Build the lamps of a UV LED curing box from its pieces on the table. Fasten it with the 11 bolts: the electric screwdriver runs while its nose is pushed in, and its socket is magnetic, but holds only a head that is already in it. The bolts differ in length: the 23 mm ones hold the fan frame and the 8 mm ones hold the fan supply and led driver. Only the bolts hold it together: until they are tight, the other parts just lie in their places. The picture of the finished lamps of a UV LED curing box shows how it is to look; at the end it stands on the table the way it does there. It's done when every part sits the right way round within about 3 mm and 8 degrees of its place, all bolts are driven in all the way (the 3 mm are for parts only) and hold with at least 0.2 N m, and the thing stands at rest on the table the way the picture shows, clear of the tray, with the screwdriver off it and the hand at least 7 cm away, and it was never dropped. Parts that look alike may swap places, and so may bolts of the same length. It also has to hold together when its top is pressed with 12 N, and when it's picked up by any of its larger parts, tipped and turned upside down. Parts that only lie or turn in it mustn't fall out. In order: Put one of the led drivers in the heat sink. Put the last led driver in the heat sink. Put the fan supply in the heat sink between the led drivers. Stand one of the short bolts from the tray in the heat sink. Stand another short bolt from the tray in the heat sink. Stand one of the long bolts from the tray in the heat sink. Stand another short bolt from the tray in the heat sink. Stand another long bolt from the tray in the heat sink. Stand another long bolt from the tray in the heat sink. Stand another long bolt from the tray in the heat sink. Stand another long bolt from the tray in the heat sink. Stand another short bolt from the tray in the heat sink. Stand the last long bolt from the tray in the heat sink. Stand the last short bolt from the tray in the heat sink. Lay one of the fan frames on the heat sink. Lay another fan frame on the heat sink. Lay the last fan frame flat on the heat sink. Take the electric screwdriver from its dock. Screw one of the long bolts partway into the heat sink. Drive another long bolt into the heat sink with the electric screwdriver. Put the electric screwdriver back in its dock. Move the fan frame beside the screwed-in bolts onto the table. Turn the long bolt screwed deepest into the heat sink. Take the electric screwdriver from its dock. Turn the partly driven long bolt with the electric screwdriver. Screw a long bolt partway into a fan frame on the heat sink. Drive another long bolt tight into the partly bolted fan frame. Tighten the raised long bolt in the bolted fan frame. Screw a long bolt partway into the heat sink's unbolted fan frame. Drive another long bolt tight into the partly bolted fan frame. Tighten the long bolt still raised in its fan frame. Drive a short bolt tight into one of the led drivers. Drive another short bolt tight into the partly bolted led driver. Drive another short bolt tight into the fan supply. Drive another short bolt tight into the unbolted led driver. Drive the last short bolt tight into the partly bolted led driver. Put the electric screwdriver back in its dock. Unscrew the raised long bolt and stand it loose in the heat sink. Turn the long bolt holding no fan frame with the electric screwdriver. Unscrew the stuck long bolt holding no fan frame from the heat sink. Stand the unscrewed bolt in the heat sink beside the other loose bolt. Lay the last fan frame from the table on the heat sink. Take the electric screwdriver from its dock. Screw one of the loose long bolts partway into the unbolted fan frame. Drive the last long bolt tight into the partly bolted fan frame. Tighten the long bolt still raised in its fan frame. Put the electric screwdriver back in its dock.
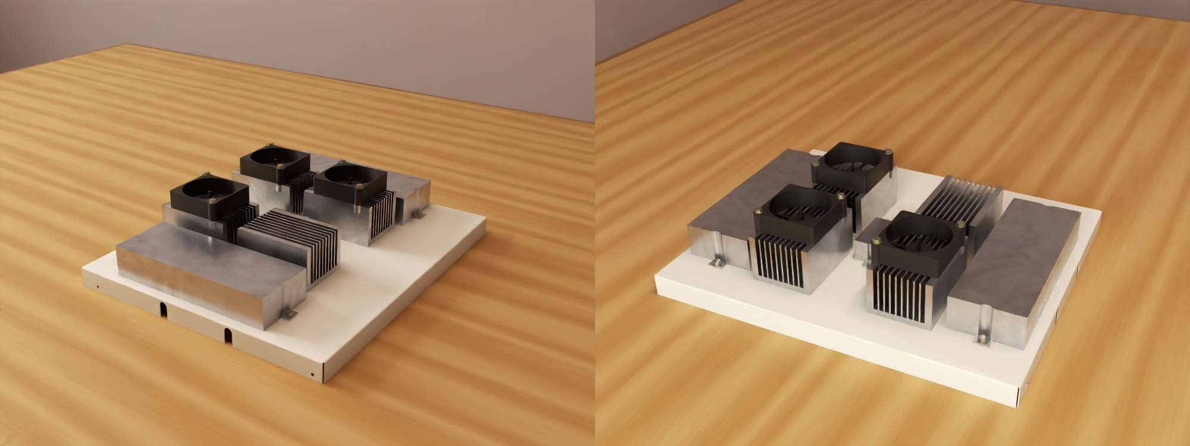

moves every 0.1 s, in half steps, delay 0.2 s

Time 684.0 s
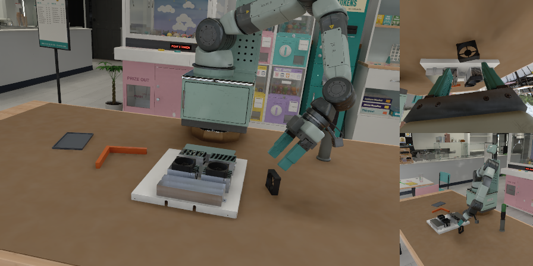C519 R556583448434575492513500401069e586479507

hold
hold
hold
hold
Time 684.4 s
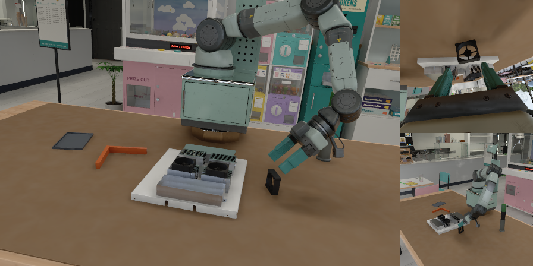C519 R556586448430571490513500401069e588483507

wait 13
R502502499
R502512492
R503522486
R499534488500498500500e498528482
R499540496
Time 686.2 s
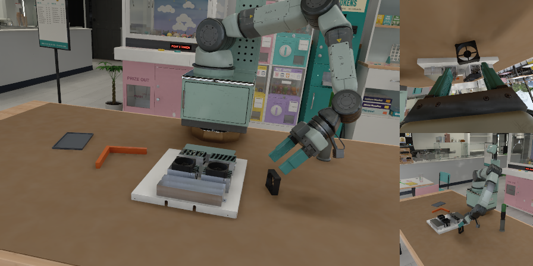C519 R556587446430571490513500401069e588486505

R500544500
R498542501
R497538499
R499532498
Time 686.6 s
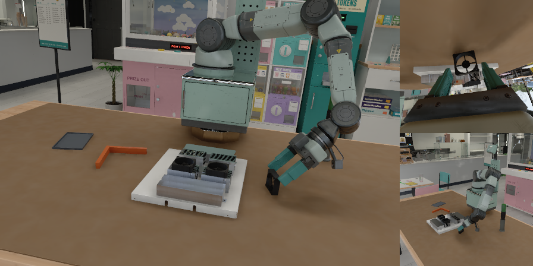C519 R556595446430571490514500401069e588492503

R500518500
hold
hold
R500500500500500500460
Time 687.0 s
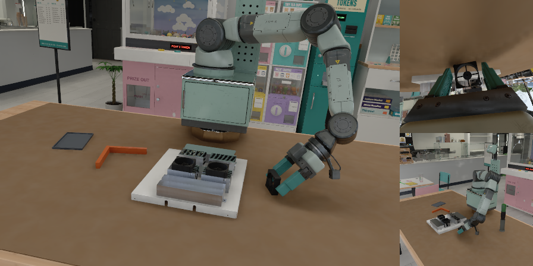C519 R556601445430571490514500401069e588496502

R500500500500500500460
R500500500500500500460
R500500500500500500460
R500500500500500500490
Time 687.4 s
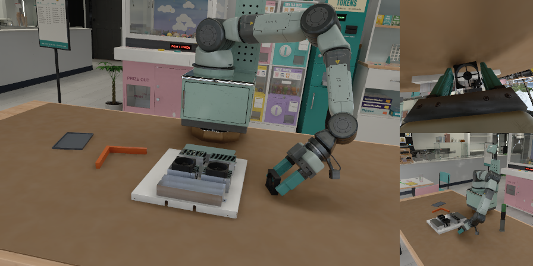C519 R556601445430571490514500401052e588496502

R500500500500500500490
R500500500500500500490
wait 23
R500490500
R500472500
R497456499503494491500
R488448501506486474500
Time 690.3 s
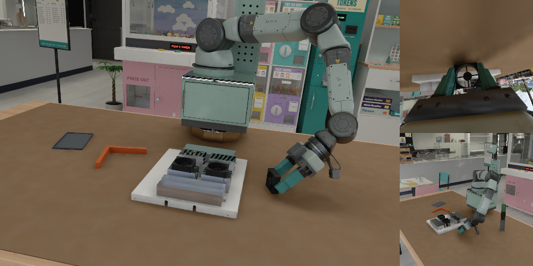C519 R556598446430571490514500401052e588494503

R478452503510478457500
R473460506514472449500
R471470510517468450500
R467474513521464449500
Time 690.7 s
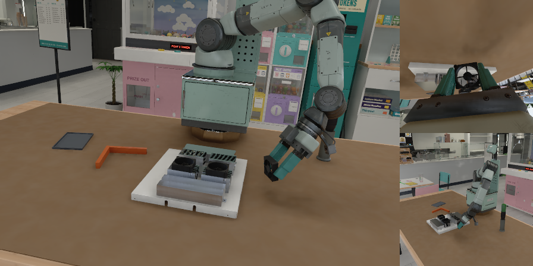C519 R552589446452587486529500404052e577471500

R461476517525458451500
R455476519526454456500e313438446
R448476523528448459500e314460458
R442480528533444463500e323482468
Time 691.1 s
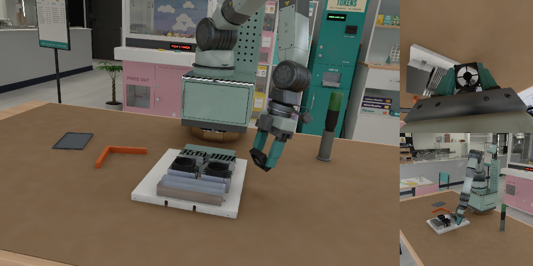C519 R544584449487599493556501417052e544453489

R439484535538442464500e335504472
R445488537544446465500
R455490538549452469500
R460494537551458472500
